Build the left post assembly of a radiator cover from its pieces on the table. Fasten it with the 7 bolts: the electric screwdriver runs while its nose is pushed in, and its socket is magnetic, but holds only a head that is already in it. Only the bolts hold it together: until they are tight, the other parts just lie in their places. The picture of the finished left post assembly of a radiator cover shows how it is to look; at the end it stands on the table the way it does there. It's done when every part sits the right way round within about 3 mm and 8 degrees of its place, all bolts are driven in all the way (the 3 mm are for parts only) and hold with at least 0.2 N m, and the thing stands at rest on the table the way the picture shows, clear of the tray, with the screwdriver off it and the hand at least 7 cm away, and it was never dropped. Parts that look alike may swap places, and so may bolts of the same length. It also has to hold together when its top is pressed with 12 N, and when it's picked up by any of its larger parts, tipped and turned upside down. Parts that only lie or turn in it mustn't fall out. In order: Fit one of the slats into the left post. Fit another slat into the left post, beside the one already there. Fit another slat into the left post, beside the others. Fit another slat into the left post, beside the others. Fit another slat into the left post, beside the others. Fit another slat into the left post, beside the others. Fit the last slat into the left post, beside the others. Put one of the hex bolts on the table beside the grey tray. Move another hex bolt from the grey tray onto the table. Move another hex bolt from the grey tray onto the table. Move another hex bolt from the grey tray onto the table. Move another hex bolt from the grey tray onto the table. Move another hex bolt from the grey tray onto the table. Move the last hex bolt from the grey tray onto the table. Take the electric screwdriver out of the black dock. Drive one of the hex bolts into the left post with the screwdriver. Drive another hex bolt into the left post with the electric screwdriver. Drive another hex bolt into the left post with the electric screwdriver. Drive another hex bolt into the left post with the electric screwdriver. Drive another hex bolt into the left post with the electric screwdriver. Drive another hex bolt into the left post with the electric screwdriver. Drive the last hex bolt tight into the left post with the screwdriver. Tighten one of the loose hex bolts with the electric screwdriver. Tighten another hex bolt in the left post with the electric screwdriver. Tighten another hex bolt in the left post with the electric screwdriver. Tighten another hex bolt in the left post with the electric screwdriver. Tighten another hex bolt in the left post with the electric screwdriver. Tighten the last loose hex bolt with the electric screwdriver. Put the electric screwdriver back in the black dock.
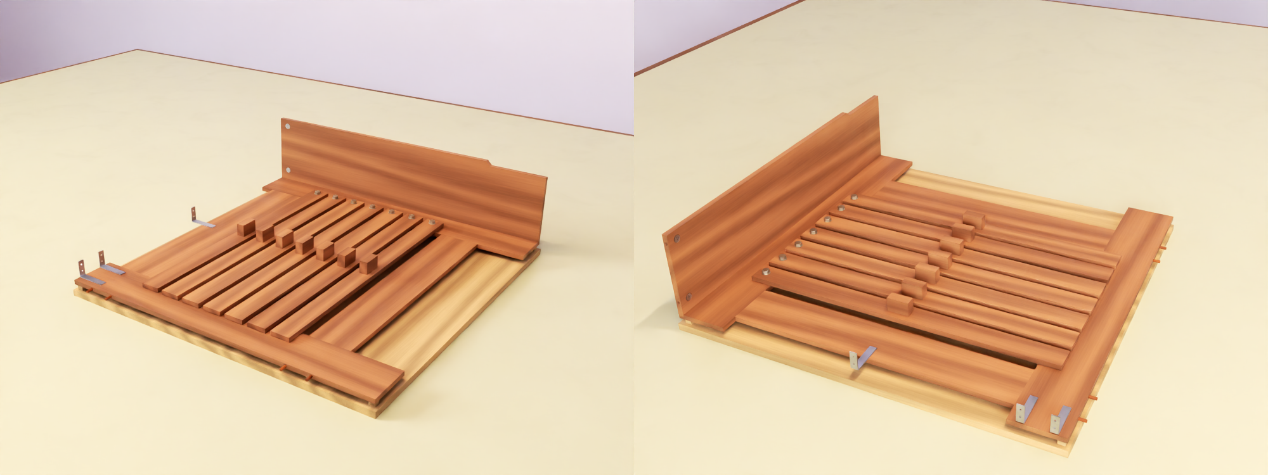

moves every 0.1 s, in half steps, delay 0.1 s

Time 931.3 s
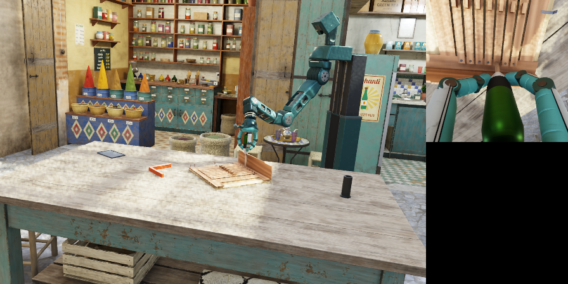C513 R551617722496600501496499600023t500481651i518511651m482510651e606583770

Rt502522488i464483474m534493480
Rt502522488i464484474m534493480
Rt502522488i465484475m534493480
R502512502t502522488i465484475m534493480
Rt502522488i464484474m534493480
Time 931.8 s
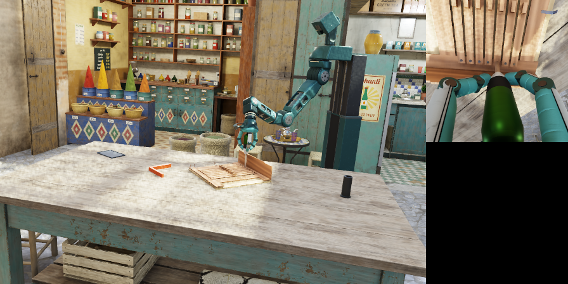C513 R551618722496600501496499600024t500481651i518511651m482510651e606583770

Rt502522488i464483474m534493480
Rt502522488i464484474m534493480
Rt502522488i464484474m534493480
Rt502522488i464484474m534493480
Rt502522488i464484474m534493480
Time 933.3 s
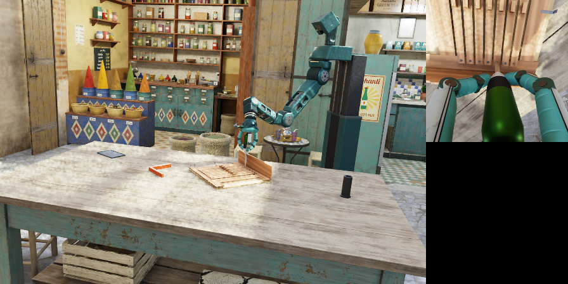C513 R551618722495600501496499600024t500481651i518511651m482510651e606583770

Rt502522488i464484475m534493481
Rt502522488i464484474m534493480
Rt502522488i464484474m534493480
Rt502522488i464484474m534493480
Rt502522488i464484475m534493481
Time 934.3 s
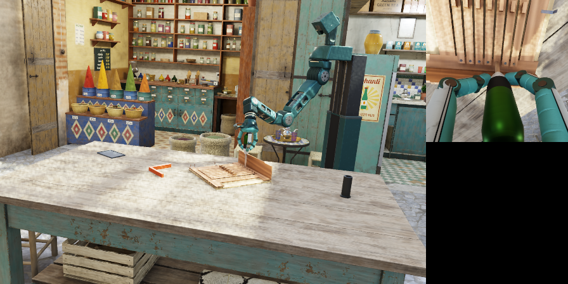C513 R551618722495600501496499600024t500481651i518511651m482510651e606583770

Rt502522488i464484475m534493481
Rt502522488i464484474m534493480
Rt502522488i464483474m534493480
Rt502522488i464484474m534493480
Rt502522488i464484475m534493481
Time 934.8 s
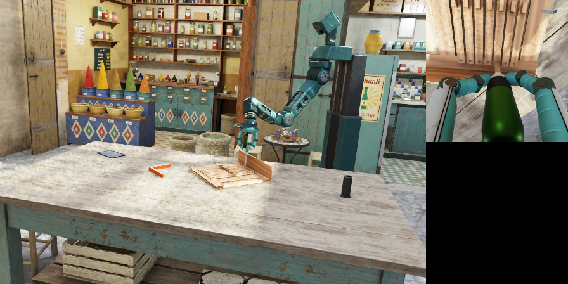C513 R551618722495600501496499600024t500481651i518511651m482510651e606583770

Rt502522488i464484475m534493481
Rt502522488i464484475m534493481
Rt502522488i464483474m534493480
R502506500t502522488i464483474m534493480
R502496500t502522488i464484475m534493481
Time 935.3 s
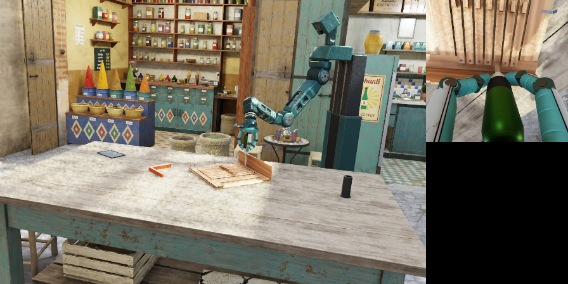C513 R552617722496600501496499600024t500481651i518511651m482510651e606583770

R502494500500498498500t502522488i464484475m534493481
R500498500500494498500t502522488i464483474m534493480
R500496500500494500500t502522488i464483474m534493480
R500492500500496500500t502522488i464483474m534493480
R500490500t502522488i464483474m534493480
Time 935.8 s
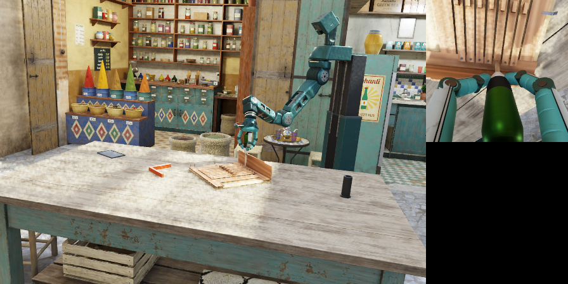C513 R552616722496600501493498600024t500481651i518511651m482510651e606583769

R500486500t502522488i464483474m534493480
R502488500t502522488i464483474m534493480
Rt502522488i464483474m534493480
R500496500t502522488i464483474m534493480
Rt502522488i464483474m534493480
Rt502522488i464483474m534493480
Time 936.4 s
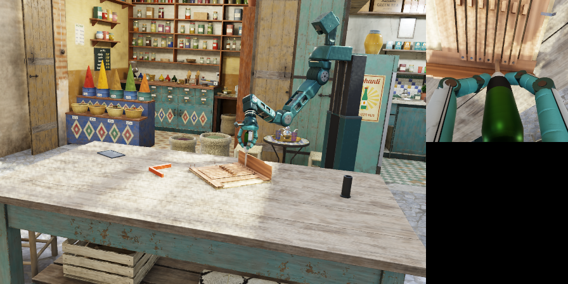C513 R552615722496600501493499600024t500481651i518511651m482510651e605582769

Rt502522488i464483474m534493480
Rt502522488i464483474m534493480
Rt502522488i464483474m534493480
Rt502522488i464483474m534493480
R499496504t502522488i464483474m534493480
R497492508500502500500t502522488i464483474m534493480
R493492515500504500500t502522488i464483474m534493480
R490494521500504502500t502522488i464483474m534493480
R490500521500504502500t502522488i464483474m534493480
R491502517t502522488i464483474m534493480
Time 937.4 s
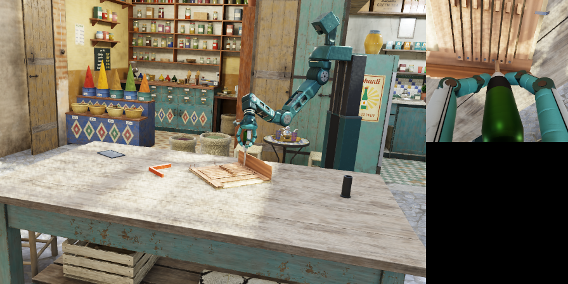C513 R550614725496600501495499600024t500481651i518511651m482510651e605583771

R494502511500502500500t502522488i464483474m534493480
Rt502522488i464483474m534493480
Rt502522488i464483474m534493480
Rt502522488i464483474m534493480
Rt502522488i464483474m534493480
Rt502522488i464483474m534493480
Rt502522488i464483474m534493480
Rt502522488i464483474m534493480
Rt502522488i464483474m534493480
Rt502522488i464483474m534493480
Rt502522488i464483474m534493480
Rt502522488i464483474m534493480
Rt502522488i464483474m534493480
Rt502522488i464483474m534493480
Rt502522488i464483474m534493480
Rt502522488i464483474m534493480
Rt502522488i464483474m534493480
Rt502522488i464483474m534493480
Rt502522488i464483474m534493480
Rt502522488i464483474m534493480
Rt502522488i464483474m534493480
Rt502522488i464483474m534493480
Rt502522488i464483474m534493480
Rt502522488i464483474m534493480
Rt502522488i464483474m534493480
Rt502522488i464483474m534493480
Rt502522488i464483474m534493480
Rt502522488i464483474m534493480
Rt502522488i464483474m534493480
Rt502522488i464483474m534493480
Rt502522488i464483474m534493480
Rt502522488i464483474m534493480
Rt502522488i464483474m534493480
R502500500t502522488i464483474m534493480
R502502500500500498500t502522488i464483474m534493480
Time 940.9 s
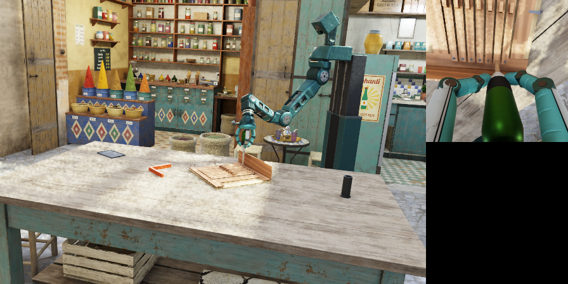C513 R549614727496600501496499600024t500481651i518511651m482510651e604583772

R500504500t502522488i464483474m534493480
R500504500t502522488i464483474m534493480
R500504500t502522488i464483474m534493480
R500506500t502522488i464483474m534493480
R500510500t502522488i464483474m534493480
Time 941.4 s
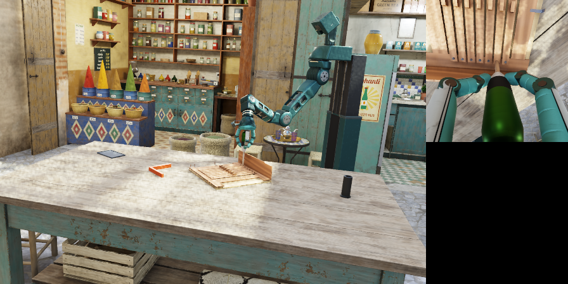C513 R549615727496600501496499600024t500481651i518511651m482510651e604583772

R500512502t502522488i464483474m534493480
R500514502t502522488i464483474m534493480
R500516502t502522488i464483474m534493480
Rt502522488i464483475m534493480
R502512502t502522488i464483475m534493480
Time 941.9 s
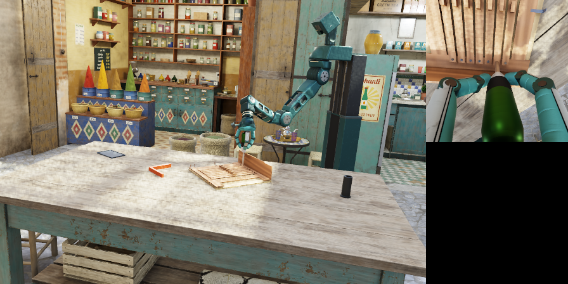C513 R549617727496600501496499600024t500481651i518511651m482510651e605583772

R502512500t502522488i464483474m534493480
R500512500t502522488i464483474m534493480
Rt502522488i464483475m534493480
Rt502522488i464483475m534493480
Rt502522488i464483475m534493480
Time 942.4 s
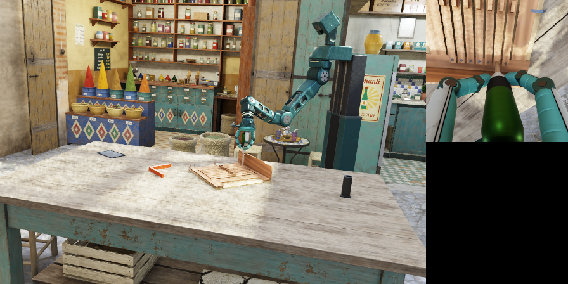C513 R549617727496600501496499600024t500481651i518511651m482510651e605583772

Rt502522488i464483474m534493480
Rt502522488i464483474m534493480
Rt502522488i464483475m534493480
Rt502522488i464483475m534493480
Rt502522488i464483475m534493480
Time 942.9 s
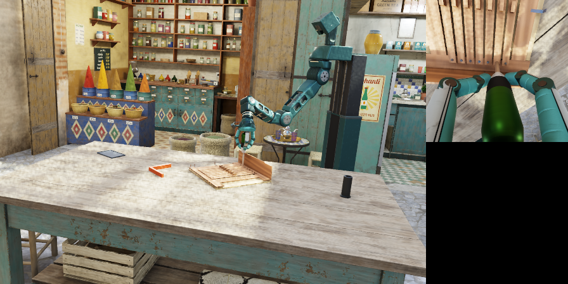C513 R549617727496600501496499600024t500481651i518511651m482510651e605583772

R502512502t502522488i464483474m534493480
Rt502522488i465484476m534493480
Rt502522488i464483475m534493480
Rt502522488i464483474m534493480
Rt502522488i464483474m534493480
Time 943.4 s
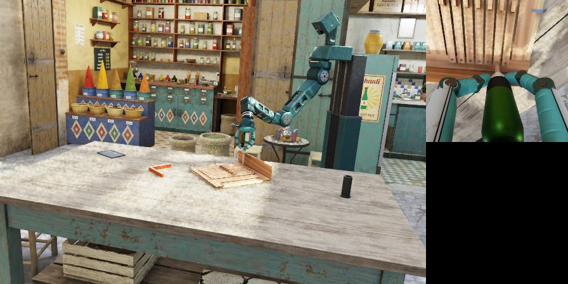C513 R549617727496600501496499600024t500481651i518511651m482510651e605583772

Rt502522488i464483475m534493480
Rt502522488i464484475m534493480
Rt502522488i464483475m534493480
Rt502522488i464483475m534493480
Rt502522488i464483475m534493480
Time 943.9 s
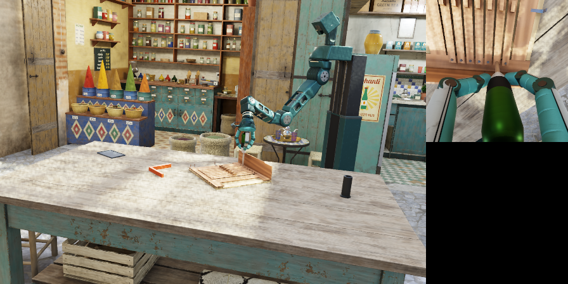C513 R549617727496600501496499600024t500481651i518511651m482510651e605583772

Rt502522488i464483475m534493480
Rt502522488i464483475m534493480
Rt502522488i464483475m534493480
Rt502522488i464483475m534493480
Rt502522488i464483475m534493480
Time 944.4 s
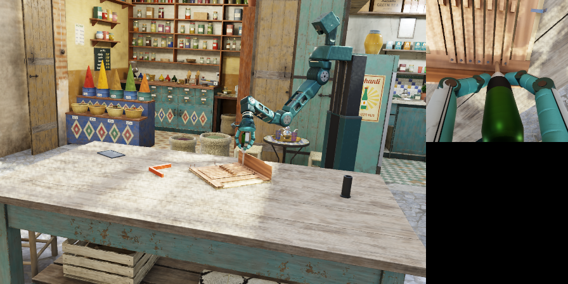C513 R549617727496600501496499600024t500481651i518511651m482510651e605583772

Rt502522488i464483475m534493480
Rt502522488i464483475m534493480
Rt502522488i464483475m534493480
Rt502522488i464483475m534493480
Rt502522488i464483475m534493480
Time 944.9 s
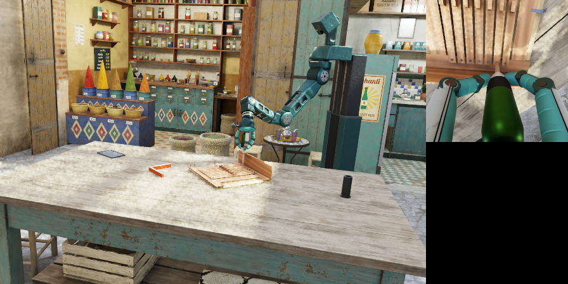C513 R549617727496600501496499600024t500481651i518511651m482510651e605583772

Rt502522488i464483475m534493480
Rt502522488i464483475m534493480
Rt502522488i464483475m534493480
Rt502522488i464483475m534493480
Rt502522488i464483475m534493480
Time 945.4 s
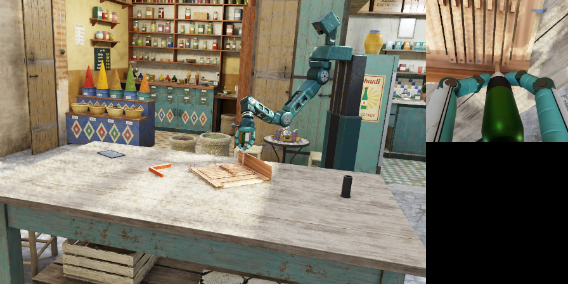C513 R549617727496600501496499600024t500481651i518511651m482510651e605583772

Rt502522488i464483475m534493480
Rt502522488i464483475m534493480
Rt502522488i464483475m534493480
Rt502522488i464483475m534493480
Rt502522488i464483475m534493480
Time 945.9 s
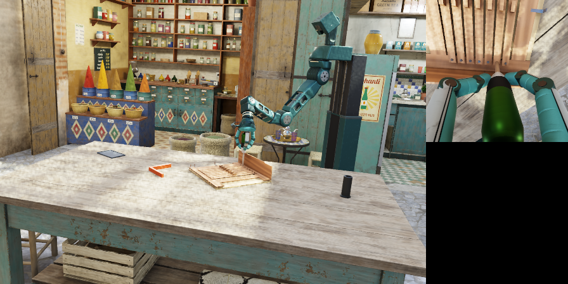C513 R549617727496600501496499600024t500481651i518511651m482510651e605583772

Rt502522488i464483475m534493480
Rt502522488i464483475m534493480
Rt502522488i464483475m534493480
Rt502522488i464483475m534493480
Rt502522488i464483475m534493480
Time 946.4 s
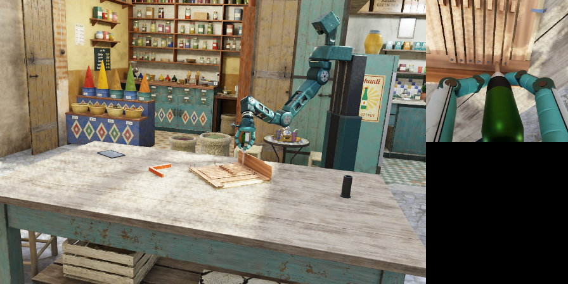C513 R549617727496600501496499600024t500481651i518511651m482510651e605583772

Rt502522488i464483475m534493480
R500504500t502522488i464483475m534493480
R502494500t502522488i464483475m534493480
R502492500502498498500t502522488i464483475m534493480
R500496500502494498500t502522488i464483474m534493480
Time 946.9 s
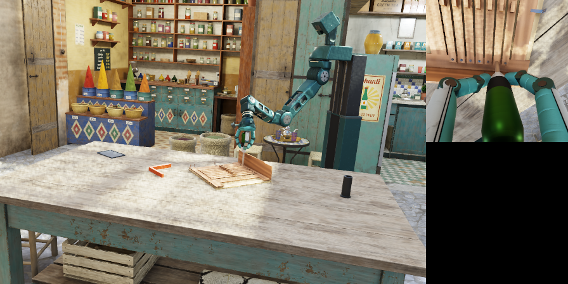C513 R549616727496600501496499600024t500481651i518511651m482510651e605583772

R500494500500494500500t502522488i463483473m534493480
R502492502t502522488i463483473m534493480
R500488502t502522488i464483474m534493480
R500488500t502522488i464483474m534493480
R500492500t502522488i464483474m534493480
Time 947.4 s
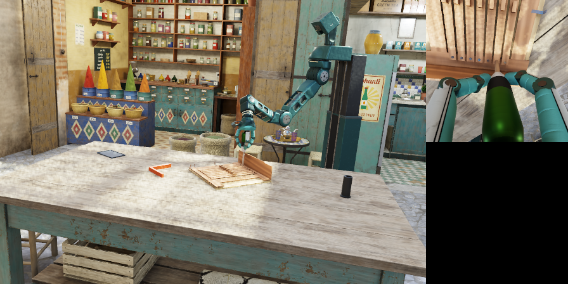C513 R549615727496600501493498600024t500481651i518511651m482510651e604582772

Rt502522488i463483473m534493480
Rt502522488i463483473m534493480
Rt502522488i464483474m534493480
Rt502522488i464483474m534493480
Rt502522488i464483474m534493480
Rt502522488i463483473m534493480
Rt502522488i463483473m534493480
Rt502522488i464483474m534493480
R500496502t502522488i464483474m534493480
R499492508t502522488i464483474m534493480
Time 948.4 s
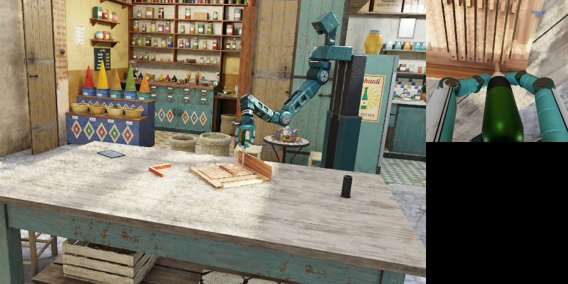C513 R549615727497600502493498600024t500481651i518511651m482510651e604582772

R494490513500502500500t502522488i463483473m534493480
R489494518500504502500t502522488i463483473m534493480
R488500520500504502500t502522488i464483474m534493480
R491502517500504500500t502522488i464483474m534493480
R494502511t502522488i464483474m534493480
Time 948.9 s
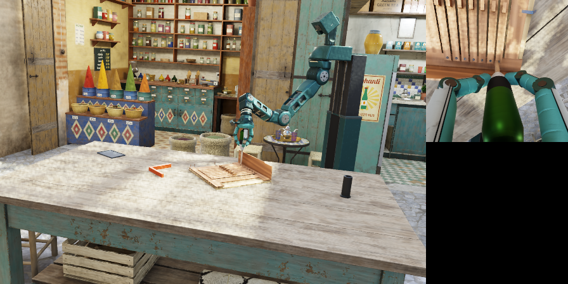C513 R546614731496600501496498600024t500481651i518511651m482510651e603582773

Rt502522488i463483473m534493480
Rt502522488i463483473m534493480
Rt502522488i464483474m534493480
Rt502522488i464483474m534492480
Rt502522488i464483474m534493480
Rt502522488i463483473m534493480
Rt502522488i463483473m534493480
Rt502522488i464483474m534492480
Rt502522488i464483474m534492480
Rt502522488i464483474m534492480
Rt502522488i463483473m534492480
Rt502522488i463483473m534492480
Rt502522488i464483474m534492480
Rt502522488i464483474m534492480
Rt502522488i464483474m534492480
Rt502522488i463483473m534492480
Rt502522488i463483473m534492480
Rt502522488i464483474m534492480
Rt502522488i464483474m534492480
Rt502522488i464483474m534492480
Rt502522488i463483473m534492480
Rt502522488i463483473m534492480
Rt502522488i464483474m534492480
Rt502522488i464483474m534492480
Rt502522488i464483474m534492480
Rt502522488i463483473m534492480
Rt502522488i463483473m534492480
Rt502522488i464483474m534492480
Rt502522488i464483474m534492480
Rt502522488i464483474m534492480
Rt502522488i463483473m534492480
Rt502522488i463483473m534492480
R500498500t502522488i464483474m534492480
Rt502522488i464483474m534492480
R500500502t502522488i464483474m534492480
R502502502t502522488i463483473m534492480
R502504500t502522488i463483473m534492480
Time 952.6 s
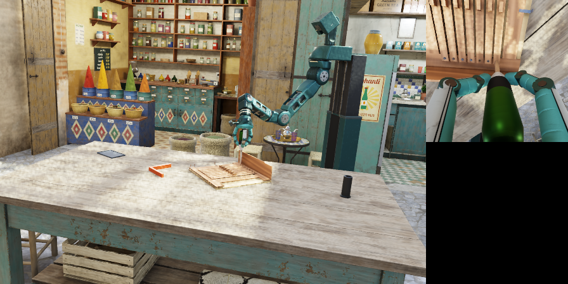C513 R546615732496600502496498600024t500481651i518511651m482510651e603582774

R500504500t502522488i464483474m534492480
R500506500t502522488i464483474m534492480
R502510500t502522488i464483474m534492480
R502512500t502522488i463483473m534492480
R502514500t502522488i464483474m534492480
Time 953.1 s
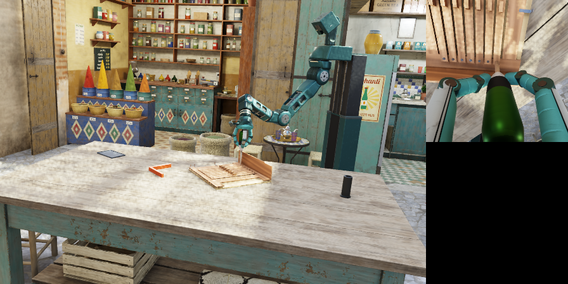C513 R546616732496600501496499600024t500481651i518511651m482510651e603583774

R502514500t502522488i464483474m534492480
R502514500t502522488i463482472m534492480
R502512500t502522488i464483474m534492480
R502512500t502522488i464483474m534492480
Rt502522488i464483474m534492480
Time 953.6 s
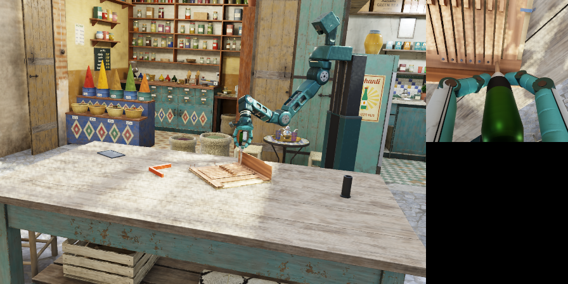C513 R546617732496600501496499600024t500481651i518511651m482510651e604583774

Rt502522488i464483474m534492480
Rt502522488i464483474m534492480
Rt502522488i464483474m534492480
Rt502522488i464483474m534492480
R500512502t502522488i464483474m534492480
